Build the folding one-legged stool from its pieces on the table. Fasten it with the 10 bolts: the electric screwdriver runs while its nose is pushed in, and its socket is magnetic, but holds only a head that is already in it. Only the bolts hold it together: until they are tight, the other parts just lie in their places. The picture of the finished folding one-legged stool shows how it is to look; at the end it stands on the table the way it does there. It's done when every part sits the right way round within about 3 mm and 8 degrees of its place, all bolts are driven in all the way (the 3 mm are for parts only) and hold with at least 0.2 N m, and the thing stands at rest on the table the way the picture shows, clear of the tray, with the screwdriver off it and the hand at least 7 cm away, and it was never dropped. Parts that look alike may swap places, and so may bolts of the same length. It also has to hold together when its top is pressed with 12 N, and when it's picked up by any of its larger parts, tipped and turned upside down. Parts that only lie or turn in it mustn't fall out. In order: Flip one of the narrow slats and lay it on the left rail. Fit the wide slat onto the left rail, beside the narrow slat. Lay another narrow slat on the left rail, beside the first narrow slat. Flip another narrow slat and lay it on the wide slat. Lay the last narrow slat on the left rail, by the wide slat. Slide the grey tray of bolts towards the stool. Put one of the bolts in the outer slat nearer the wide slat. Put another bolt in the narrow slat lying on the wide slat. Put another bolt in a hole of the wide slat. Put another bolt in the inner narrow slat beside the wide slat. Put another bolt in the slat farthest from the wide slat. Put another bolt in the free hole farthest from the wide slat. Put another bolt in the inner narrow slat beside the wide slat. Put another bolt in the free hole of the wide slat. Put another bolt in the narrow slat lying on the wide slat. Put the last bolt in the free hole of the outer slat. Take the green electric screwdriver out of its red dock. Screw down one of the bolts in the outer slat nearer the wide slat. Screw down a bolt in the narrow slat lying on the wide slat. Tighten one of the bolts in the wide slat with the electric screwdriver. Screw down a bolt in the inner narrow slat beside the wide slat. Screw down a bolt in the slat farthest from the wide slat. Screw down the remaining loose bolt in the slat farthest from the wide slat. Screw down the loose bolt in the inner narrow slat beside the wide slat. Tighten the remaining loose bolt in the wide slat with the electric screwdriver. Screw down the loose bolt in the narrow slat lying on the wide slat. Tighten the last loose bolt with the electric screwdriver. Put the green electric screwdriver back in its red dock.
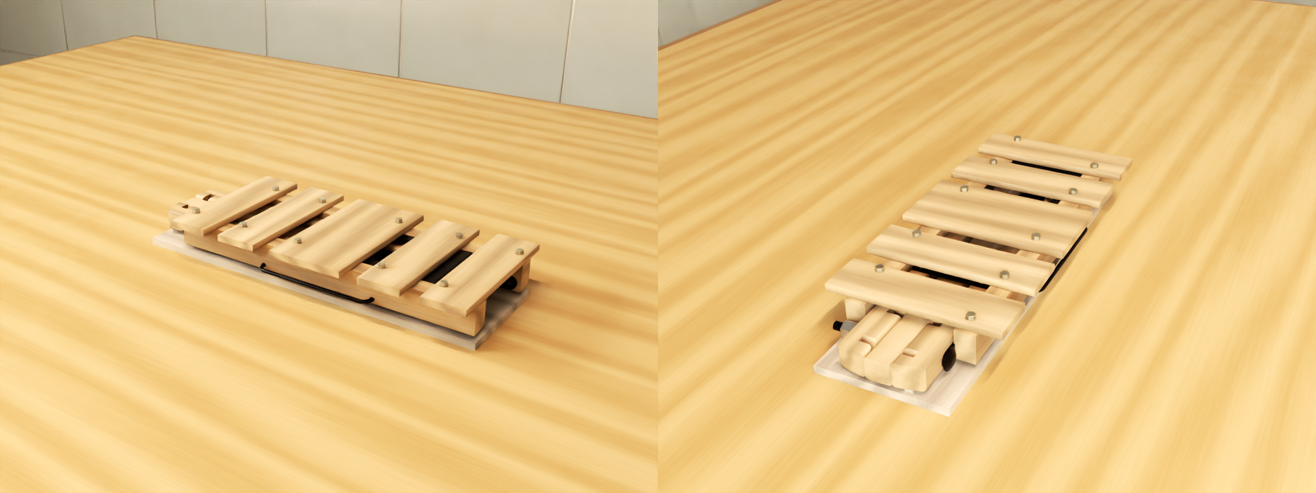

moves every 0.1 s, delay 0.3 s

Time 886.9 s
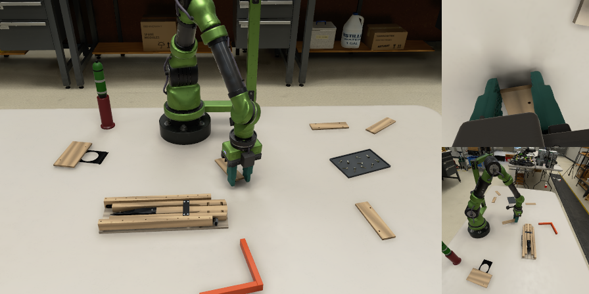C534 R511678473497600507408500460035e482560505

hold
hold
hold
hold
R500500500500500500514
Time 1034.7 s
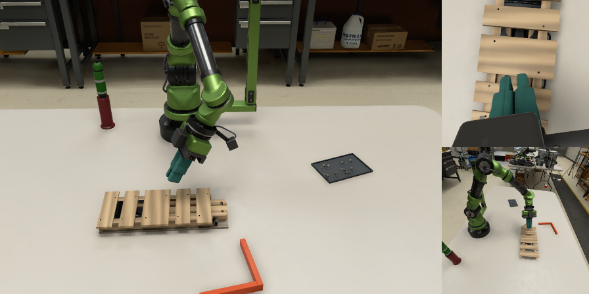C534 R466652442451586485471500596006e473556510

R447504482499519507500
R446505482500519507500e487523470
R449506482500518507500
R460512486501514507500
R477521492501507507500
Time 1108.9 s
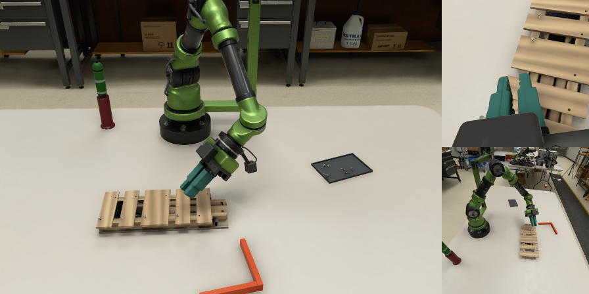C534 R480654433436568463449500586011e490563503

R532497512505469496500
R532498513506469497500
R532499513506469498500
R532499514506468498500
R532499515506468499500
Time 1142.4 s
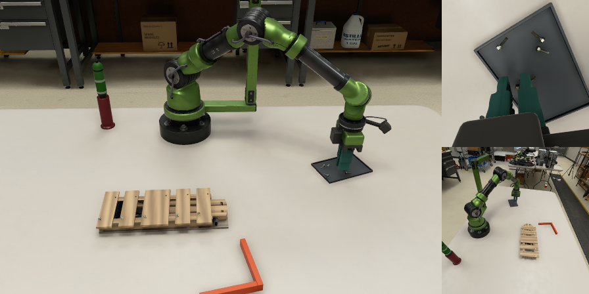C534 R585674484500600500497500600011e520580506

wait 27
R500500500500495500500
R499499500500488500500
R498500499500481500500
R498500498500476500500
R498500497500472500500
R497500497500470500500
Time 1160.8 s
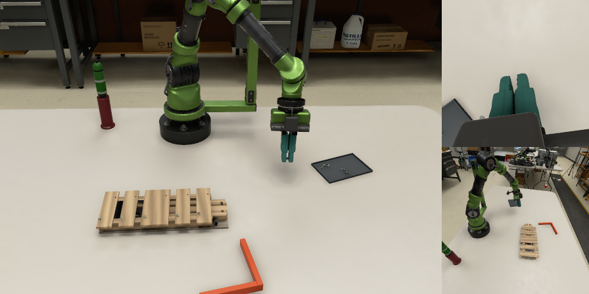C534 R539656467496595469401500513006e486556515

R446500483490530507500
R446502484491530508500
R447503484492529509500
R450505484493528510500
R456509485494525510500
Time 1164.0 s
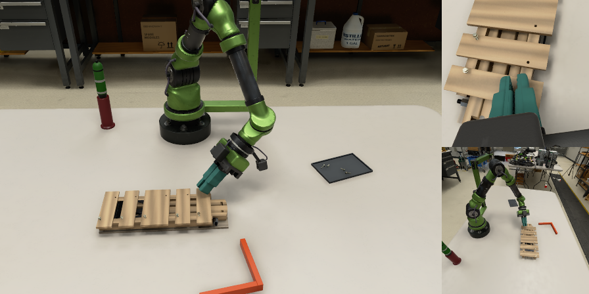C534 R487666450436571471460500591006e493564503

R501501500498500505500
R501499500497500507500
R501499500496500509500e512509495
R501499500495500511500
R502499501494500512500
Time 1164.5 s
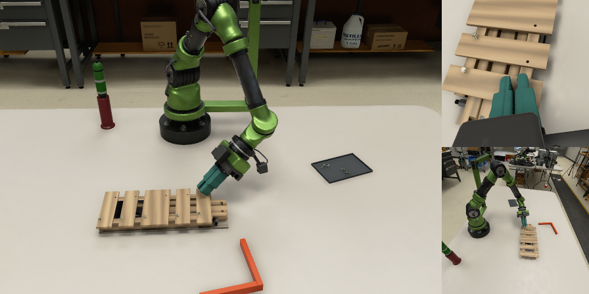C534 R487667450432567470460500591006e494565502

R502500501494500512500
R502501501495500512500
R502501501496500510500
hold
hold
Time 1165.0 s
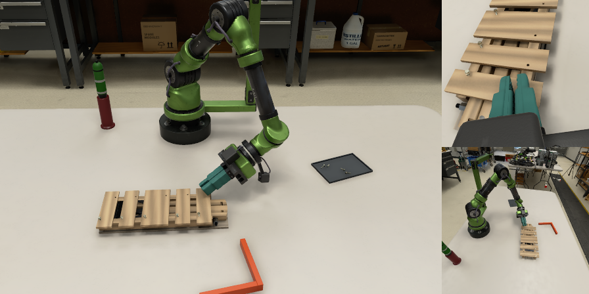C534 R487666450420549465460500592007e503571500

hold
hold
hold
hold
hold
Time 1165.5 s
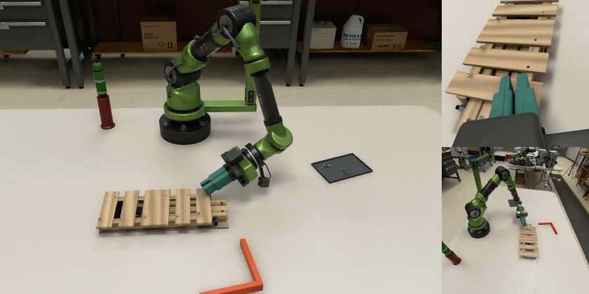C534 R488666450417542463460500592006e508575499

R500502500500499500505
hold
hold
hold
hold
hold
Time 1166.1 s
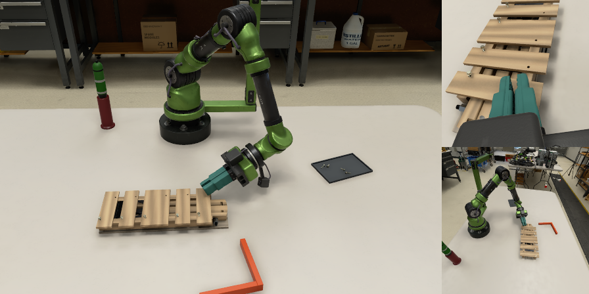C534 R488666450417541463459500591006e508575500

hold
hold
hold
hold
hold
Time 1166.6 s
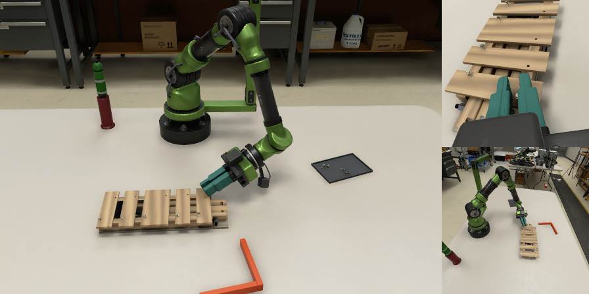C534 R488667450417542463459500591011e508575499

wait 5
R500499500
R501491501501501498500
R503481501502500496500
R508474502505499489500
R515473505509497481500
R529478510511490480500
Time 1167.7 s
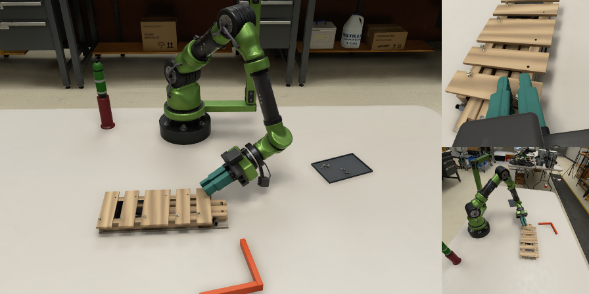C534 R488666450418543463459500591011e507574500

R542487515510481483500
R550494517510475486500
R553497518510473488500
R555499518510472490500
R556501518511472491500
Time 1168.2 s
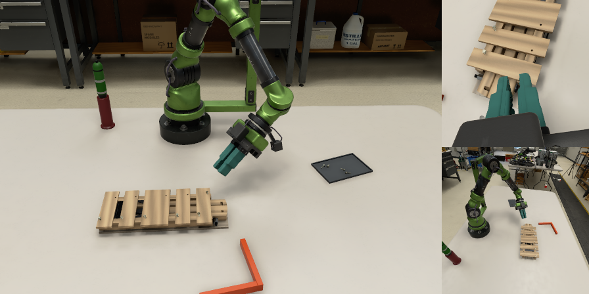C534 R500654455439569461446500584011e493559512

R556502519512472492500
R555502520512472494500
R554505520513472495500
R554509520514472496500
R553511521514472497500e511513477
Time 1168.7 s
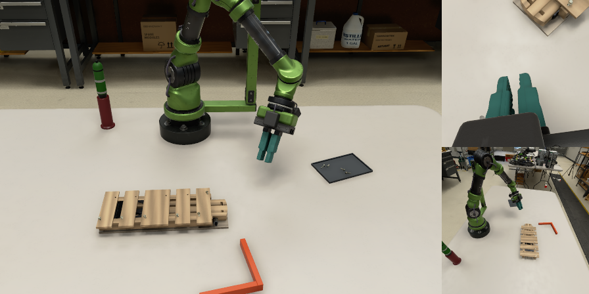C534 R529654464476586454412500547011e490555519

R553512522514473499500
R551513522514473501500
R551515522514473502500
R549516521513473503500
R548518521512474504500
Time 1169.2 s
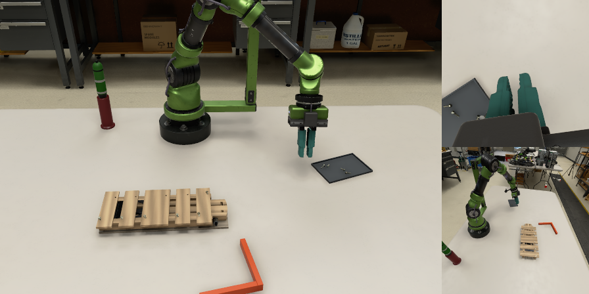C534 R558658475500596471400500497011e495560511

R540519518510477504500
R531520514508481503500
R518518508505489502500
R507516503502496501500
R501510500
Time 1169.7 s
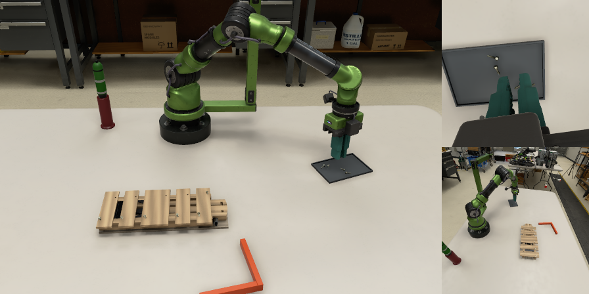C534 R583667486502600495412499452011e511578499

R499505500
hold
hold
R500500500
hold
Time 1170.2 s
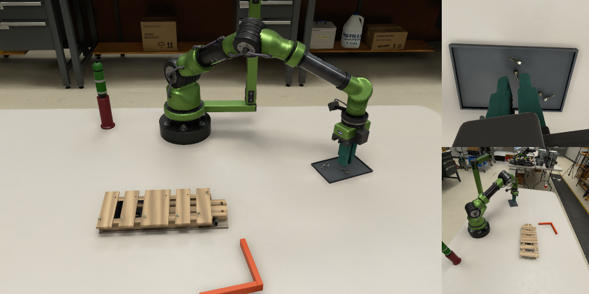C534 R588673488500600500418500443011e517585498

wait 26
R499504502
R498510504500501500500
R497513504
R498510503
R499507501
R500507500
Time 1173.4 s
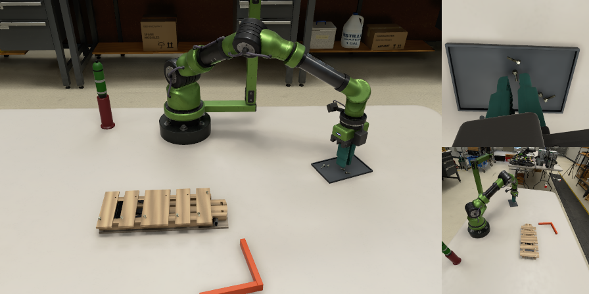C534 R587675489500600500417500444011e517585498

R500506499
hold
R500501500500500500497
hold
hold
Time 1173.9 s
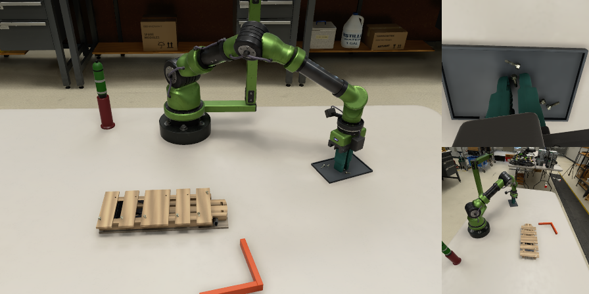C534 R586680490500600500417500444011e518586497

hold
R500501500500500500497
hold
hold
hold
hold
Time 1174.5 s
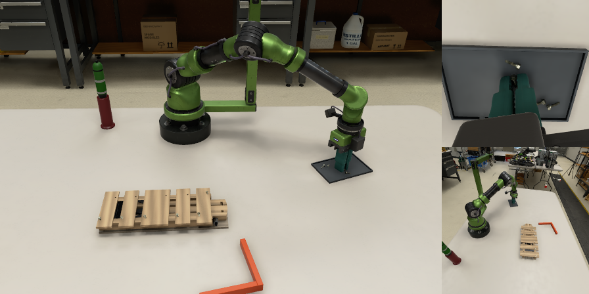C534 R586680490500600500417500444007e518586497

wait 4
R498500504
R496499510
R495499511e496495500
R496500509500500500506
R498501504
hold
hold
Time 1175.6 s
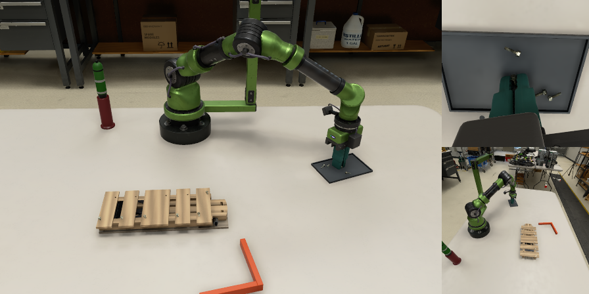C534 R585679493500600500417500444006e517585498

hold
R501500499
R503499496
R504499494
R504500493
R504501493
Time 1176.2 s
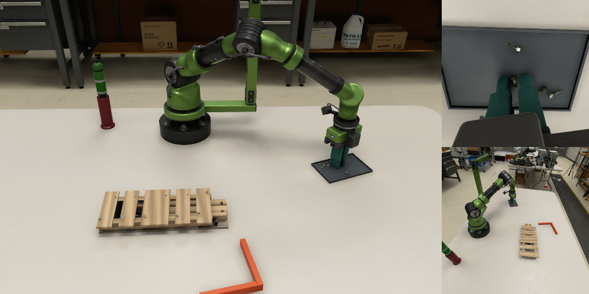C534 R585680494500600500417500444012e517585498

R505502494
R503502497
R502501498
hold
R500501499500500500497
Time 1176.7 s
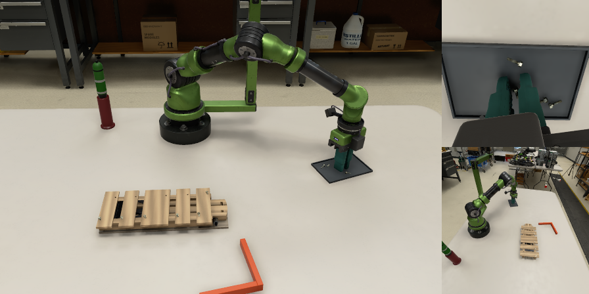C534 R587680491500600500417500444012e518587497

hold
hold
R500501500500500500497
hold
R500501500500500500497
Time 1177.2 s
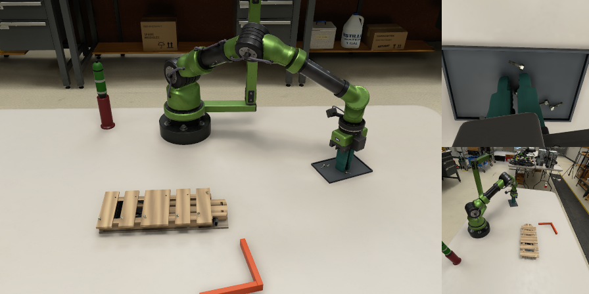C534 R587680490500600500417500444009e518587497

hold
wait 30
R500493501
R499483501
R493473498499503499500
R485469494497506498500
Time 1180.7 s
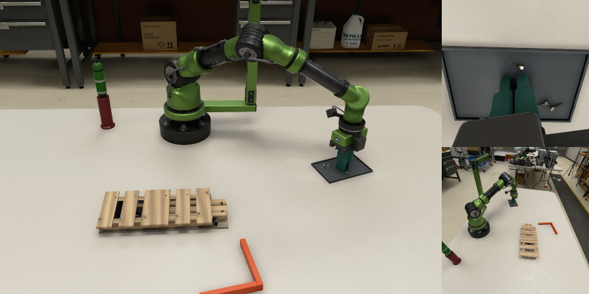C534 R587680490500600500417500444006e518587497

R473471489495511497500
R462476485494516497500
R454481482492518497500e462466512
R452483481491519497500
R451486480491519498500
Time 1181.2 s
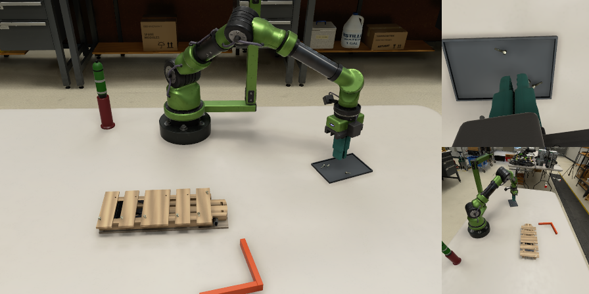C534 R581667488503600496413500452006e510576500

R450488479492519499500
R450490478491519499500
R452491478491520499500
R452492478491520500500
R450492479491519502500
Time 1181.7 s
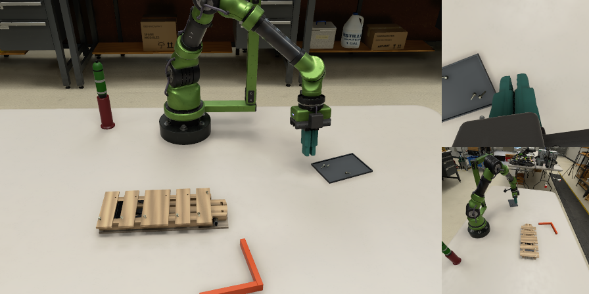C534 R556658478503598479401500484006e491560509

R447494480491519502500
R445496480490520503500
R445497480491520503500
R446497480491520504500
R447499480491520505500
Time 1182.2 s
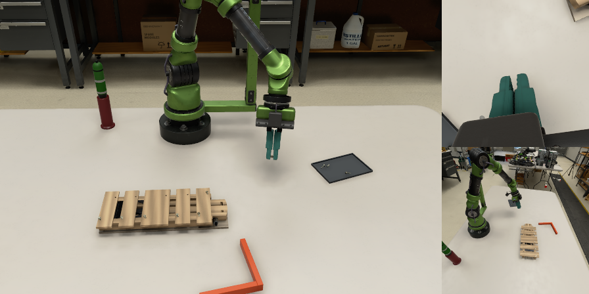C534 R529654466493593464402500520006e482553521

R448501481491520505500
R447504482492520506500
R447506483493519506500
R450508484493518507500
R455510484493517507500
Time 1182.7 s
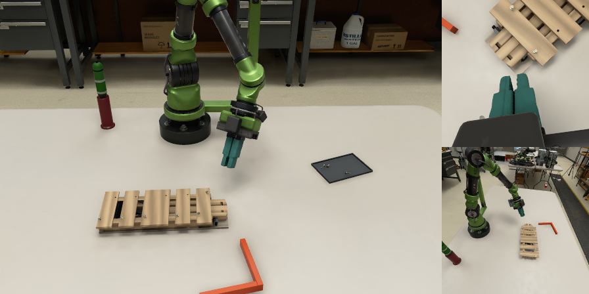C534 R500653456472585455416500554006e479551524

R469516488493512507500e505511473
R484521494494505506500
R495520499497501504500
R499514500499500502500
R500508500
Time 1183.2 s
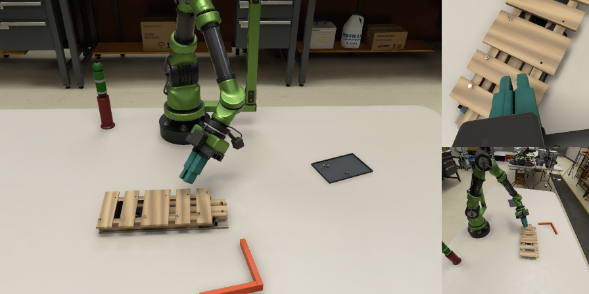C534 R476659448449574457436500577006e480555514

R500504500
hold
hold
hold
hold
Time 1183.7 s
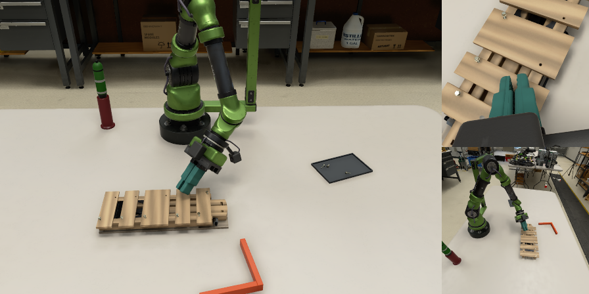C534 R474665447445571456437500578006e483559507

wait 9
R500501501
R501503502
R502504503
R502504502
R501503501
R500502501
R500502501499500501500
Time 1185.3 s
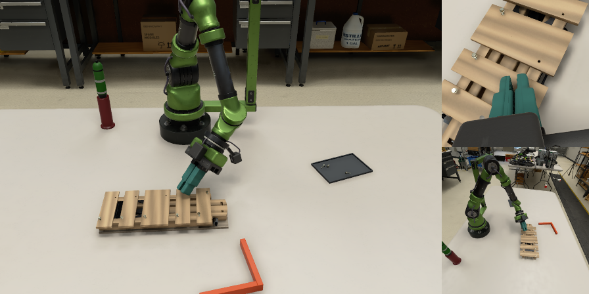C534 R475667448445571456437500578006e483559507

R500502500497500504500
R500501500496500506500
R500501500494500507500
R501501501493500508500
R501500501492500510500
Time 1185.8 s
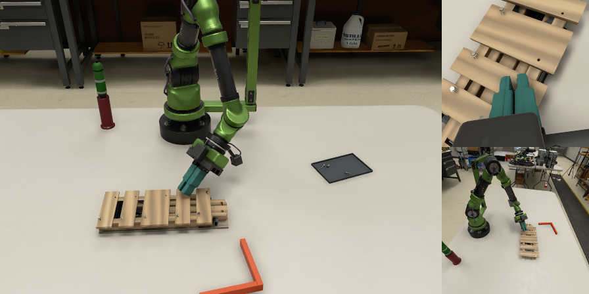C534 R475667449443568454437500578006e485560506

R502499502491500511500
R502500502492500510500
R502500501493500509500
R501500501496500505500
hold
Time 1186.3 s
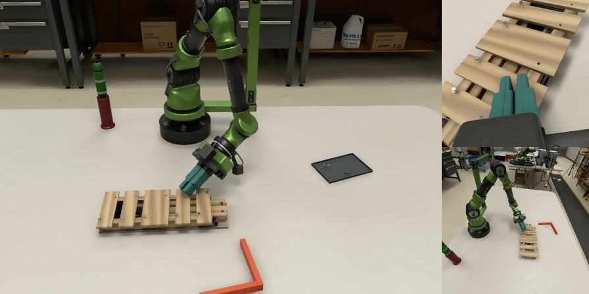C534 R475667449432549445437500578006e494565502

hold
hold
hold
hold
hold
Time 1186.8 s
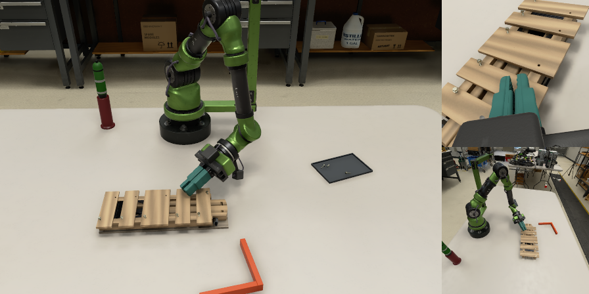C534 R476667449430542443437500578006e499569500

R501501500500500500505
hold
hold
hold
R500500500
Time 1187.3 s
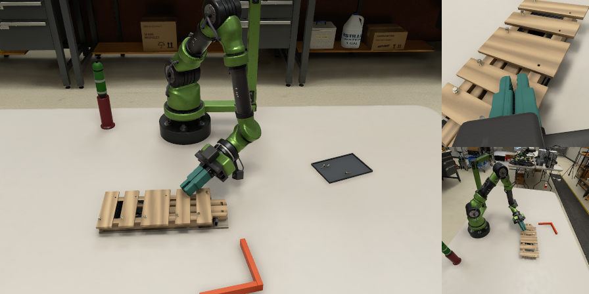C534 R476667449429542443437500578006e499569500

hold
hold
hold
hold
hold
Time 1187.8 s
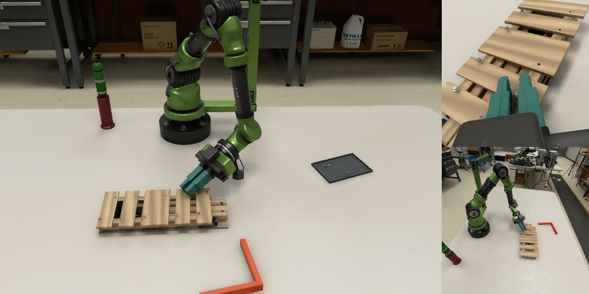C534 R476667449430542443437500578011e499569500

hold
hold
hold
hold
hold
